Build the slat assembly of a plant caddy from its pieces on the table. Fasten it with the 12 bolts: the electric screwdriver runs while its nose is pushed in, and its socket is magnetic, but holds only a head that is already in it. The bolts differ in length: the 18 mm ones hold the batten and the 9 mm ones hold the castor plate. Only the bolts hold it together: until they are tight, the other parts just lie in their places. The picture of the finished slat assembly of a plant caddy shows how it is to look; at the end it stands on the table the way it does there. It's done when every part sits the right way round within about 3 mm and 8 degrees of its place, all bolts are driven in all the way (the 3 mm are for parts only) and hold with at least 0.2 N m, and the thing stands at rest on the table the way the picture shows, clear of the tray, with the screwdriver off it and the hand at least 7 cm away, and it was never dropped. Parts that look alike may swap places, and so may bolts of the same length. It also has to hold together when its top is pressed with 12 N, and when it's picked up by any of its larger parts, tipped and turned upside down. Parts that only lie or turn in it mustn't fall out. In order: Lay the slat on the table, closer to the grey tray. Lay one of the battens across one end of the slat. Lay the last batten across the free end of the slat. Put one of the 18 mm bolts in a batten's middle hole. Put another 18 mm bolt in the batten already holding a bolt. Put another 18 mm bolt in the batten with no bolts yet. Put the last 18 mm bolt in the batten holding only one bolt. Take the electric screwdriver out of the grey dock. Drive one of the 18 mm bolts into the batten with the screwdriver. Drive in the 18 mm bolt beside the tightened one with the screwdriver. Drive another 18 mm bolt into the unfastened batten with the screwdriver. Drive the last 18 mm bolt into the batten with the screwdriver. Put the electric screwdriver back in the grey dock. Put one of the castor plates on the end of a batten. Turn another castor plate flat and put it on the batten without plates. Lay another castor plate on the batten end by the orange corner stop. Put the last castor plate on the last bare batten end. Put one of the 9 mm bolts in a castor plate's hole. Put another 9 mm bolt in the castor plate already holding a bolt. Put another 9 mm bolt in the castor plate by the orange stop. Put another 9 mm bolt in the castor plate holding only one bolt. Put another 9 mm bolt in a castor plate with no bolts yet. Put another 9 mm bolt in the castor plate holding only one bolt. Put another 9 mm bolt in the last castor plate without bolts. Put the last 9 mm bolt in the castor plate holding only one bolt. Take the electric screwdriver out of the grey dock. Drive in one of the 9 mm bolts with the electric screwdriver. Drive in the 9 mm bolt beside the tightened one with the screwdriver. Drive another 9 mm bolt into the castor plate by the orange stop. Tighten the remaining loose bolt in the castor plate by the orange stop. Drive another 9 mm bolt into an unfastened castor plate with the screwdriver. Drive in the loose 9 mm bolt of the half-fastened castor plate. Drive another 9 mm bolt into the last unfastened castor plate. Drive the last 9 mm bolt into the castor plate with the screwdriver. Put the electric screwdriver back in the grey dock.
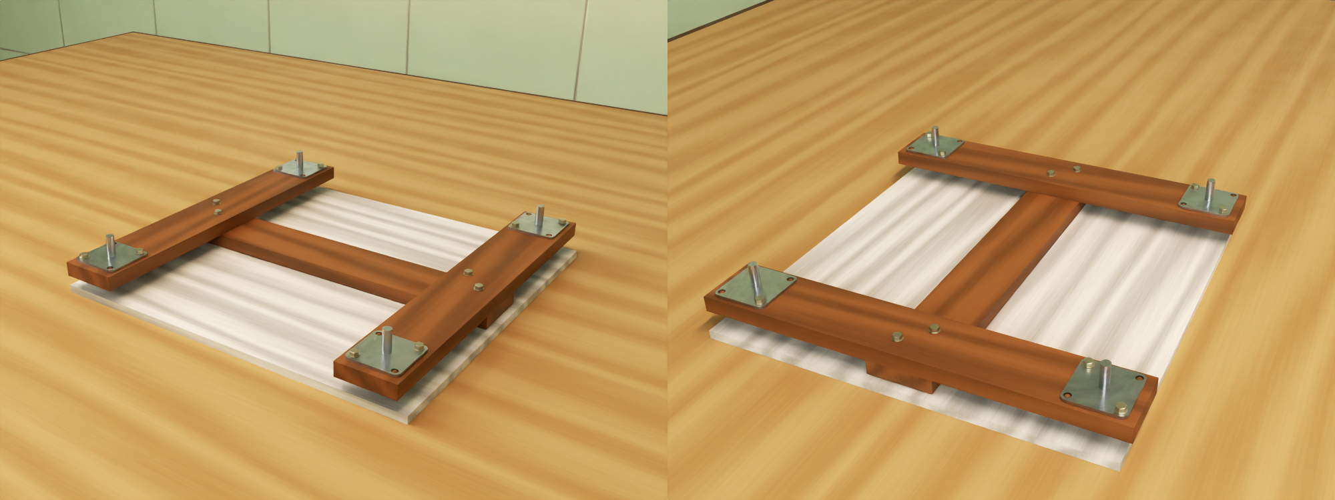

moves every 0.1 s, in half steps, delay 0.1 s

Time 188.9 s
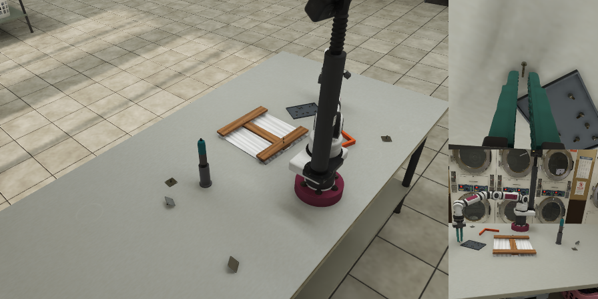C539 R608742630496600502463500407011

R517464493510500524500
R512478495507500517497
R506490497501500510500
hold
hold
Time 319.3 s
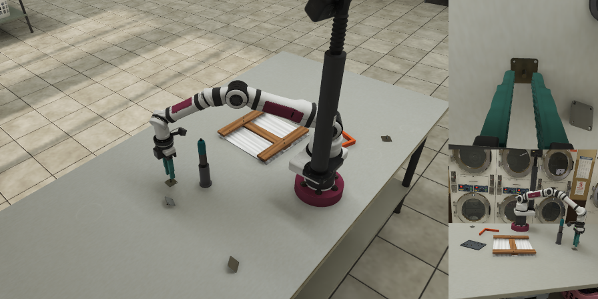C539 R438738508500600500561500421020

R498506499
R499512497
R497520496
R497524496
R496524498
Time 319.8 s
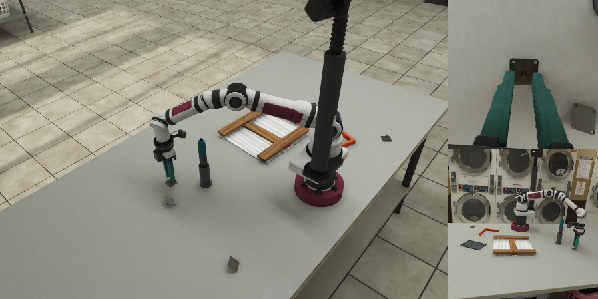C539 R438742507500600500561500421020

R498522499
R500516500
R501506498
hold
hold
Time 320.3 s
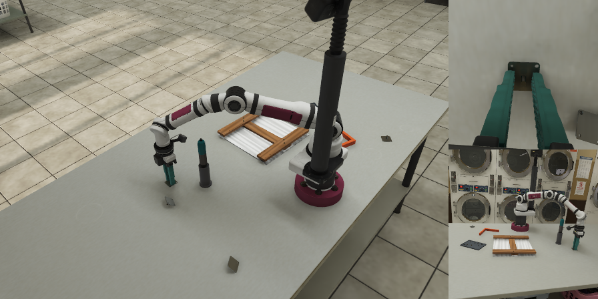C539 R438745507500600500561500421020

R500500500498500499480
hold
hold
hold
hold
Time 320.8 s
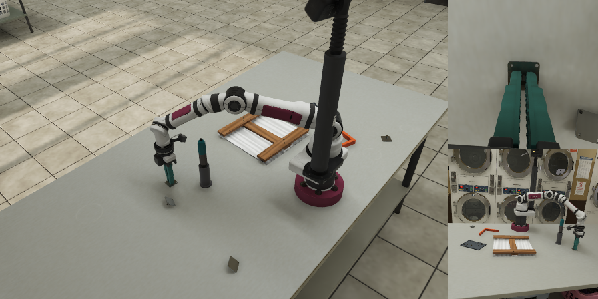C539 R438745507500600500561499421005

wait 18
R500496500
R501488503500502500500
R507476517500508500500
R516468534500516500500
R527468555500528500500
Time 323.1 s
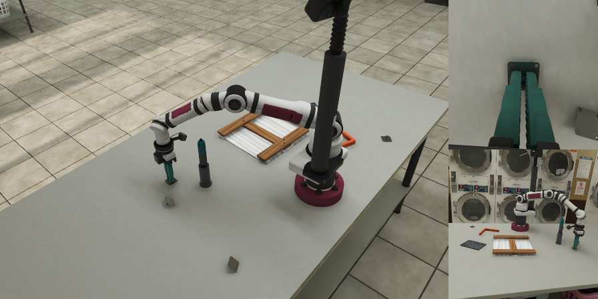C539 R438743508500600500559500419005

R536472576500538500500
R544474590501544498500
R550476593501548498500
R551480594501552498500
R554484593501554498500
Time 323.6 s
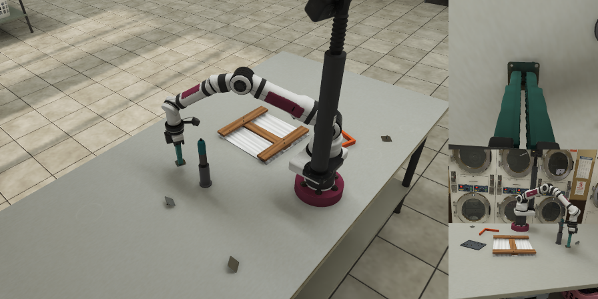C539 R448736527499600499530499405005

R554486593501554498500
R554488593501554498500
R559494593501554498500
R562500591501554498500
R564502592501554498500
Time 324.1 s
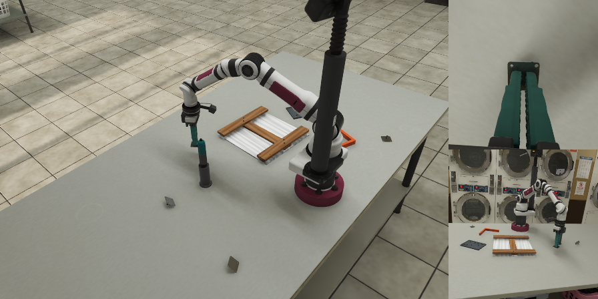C539 R462733551499600499482499402005

R564504592501554498500
R568508589501556498500
R568508585501554498500
R562508575501550498500
R550508563501542498500
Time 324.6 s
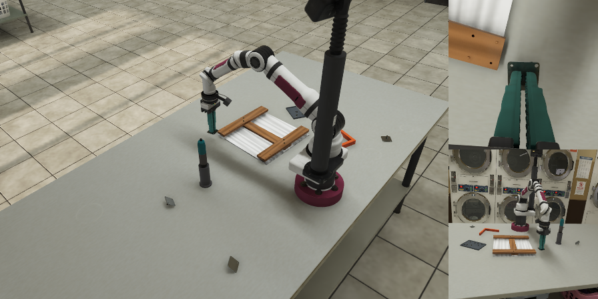C539 R478734573499600499438499421005

R533508540501528498500
R518504521503514499500
hold
R501500503500502500500
hold
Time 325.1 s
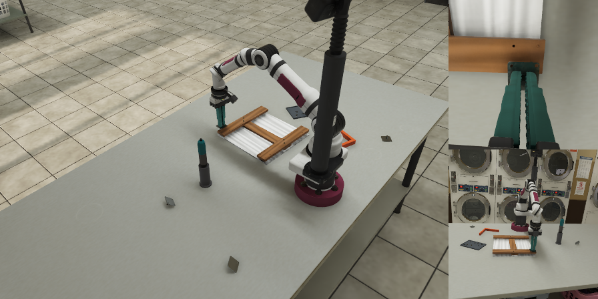C539 R486735583500600500423500437005

hold
hold
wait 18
R501500498
R503500495
R508504489
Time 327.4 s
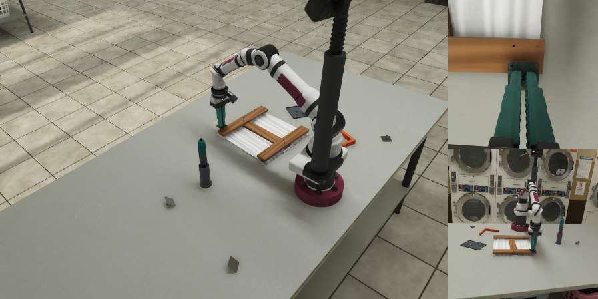C539 R486735583500600499422499437005

R512508486
R513510484
R512508486
R510506490
R506506494
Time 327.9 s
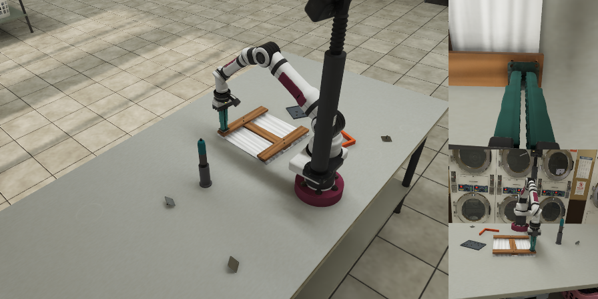C539 R489737579500600500422499437005

hold
R500504500
R499504502
R499504502
R500504500
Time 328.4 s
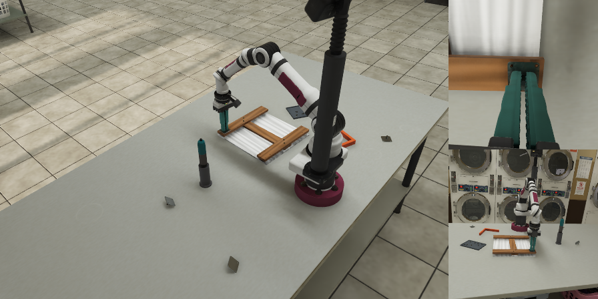C539 R489738579500600499422499437005

hold
hold
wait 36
R500502500500500500515
hold
hold
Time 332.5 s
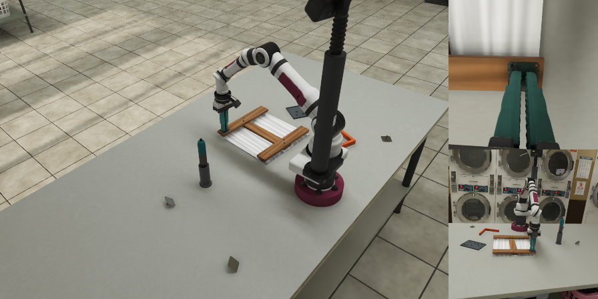C539 R489738579500600500422500437005

hold
hold
R501496498
R501490498
R500480500
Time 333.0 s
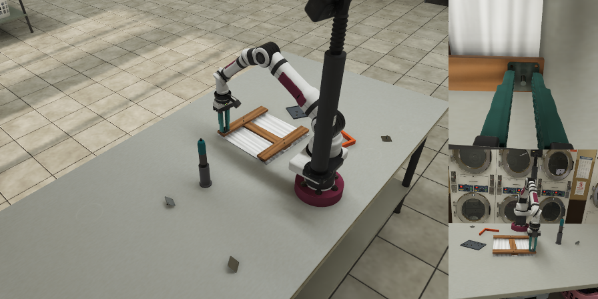C539 R489738579500600500422499437020

R498472499
R492474493500504500500
R484484482500512500500
R469488465500524500500
R452486446500536500500
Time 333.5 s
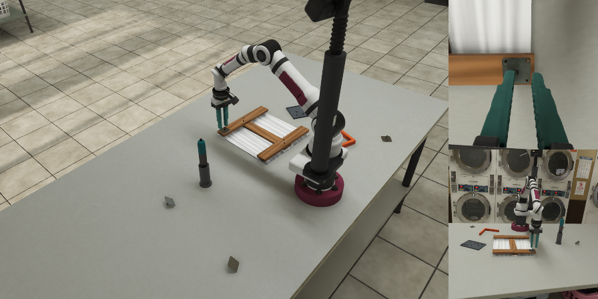C539 R487733576500600500419500442020

R440484431499544497500
R436486420498548499500
R436488413500550500500
R438490409500552500532
R440492406498552499500
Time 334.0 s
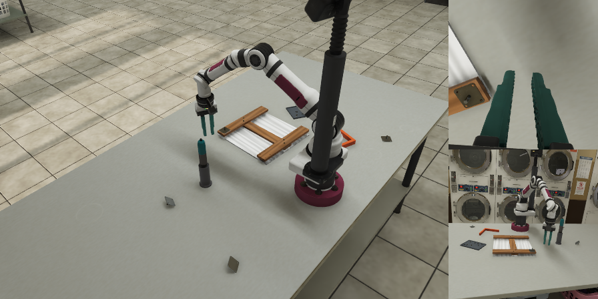C539 R472729557501600501402501479020

R441494404498552499500
R443496403500550500500
R447498405500550500500
R451500405499550502500
R451502401499552502500
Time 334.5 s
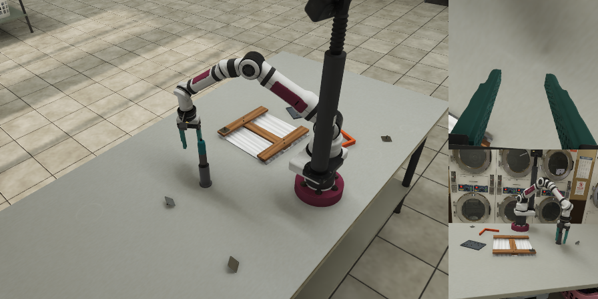C539 R457728533503600501403503524052

R455504398500552500500
R456508396500552500500
R459510396500552500500
R461514397502552501500
R462516398502552501500
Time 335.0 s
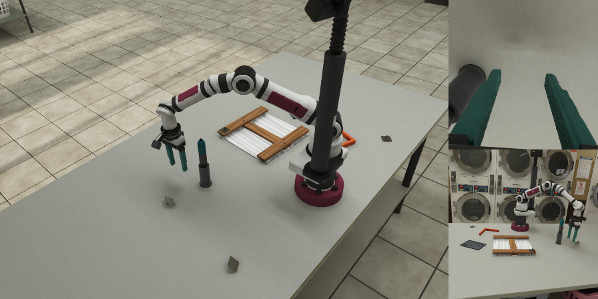C539 R446730507504600501424502565052

R467516398501554503500
R473516403501550503500
R479516413501544503500
R484514437499532502500
R491510463499520502500
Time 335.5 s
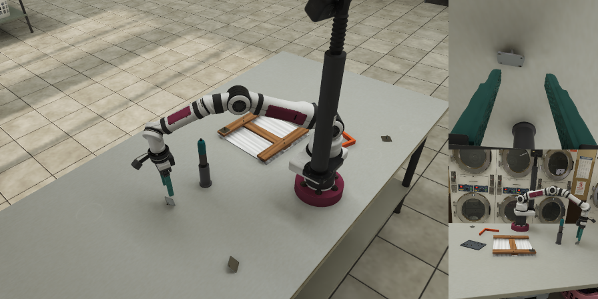C539 R439734483504600502459500591052

R494504485
R496500495
hold
hold
hold
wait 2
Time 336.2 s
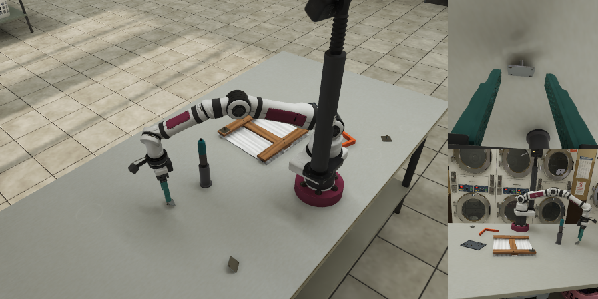C539 R438734480503600501464500593052

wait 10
R500502500
R501506498
R499512497
R500522496
R500528496501500498500
R500526496
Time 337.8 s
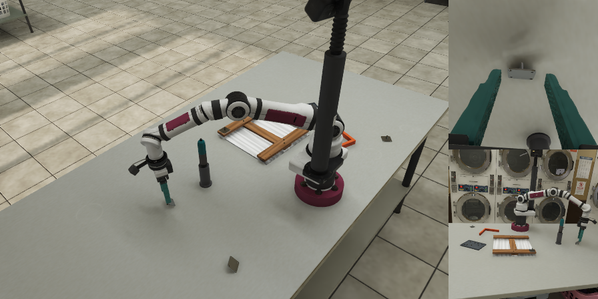C539 R438737479503600501464500593052

R499518497
R501512498
hold
R500502500
hold
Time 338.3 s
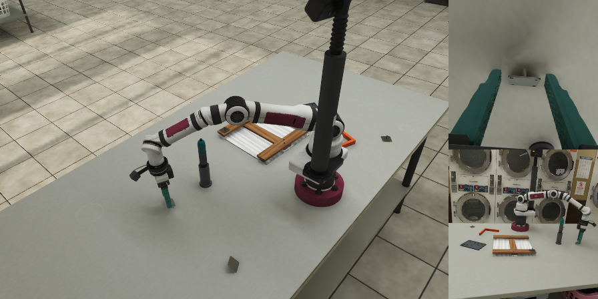C539 R439741479504600501464500593052

R499500502500500500496
hold
hold
R500500500500500500496
R500500500500500500496
R500500500500500500496
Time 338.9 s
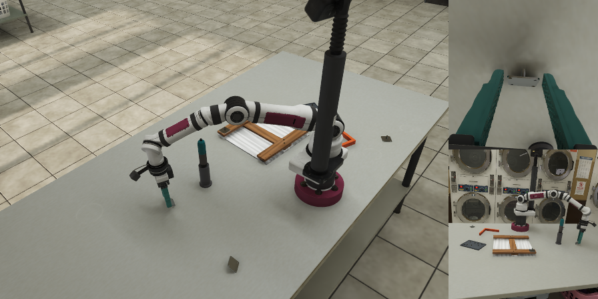C539 R438741479504600501464500593044

R500500500500500500496
R500500500500500500496
R500500500500500500496
R500500500500500500496
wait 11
R501498498
R501494498
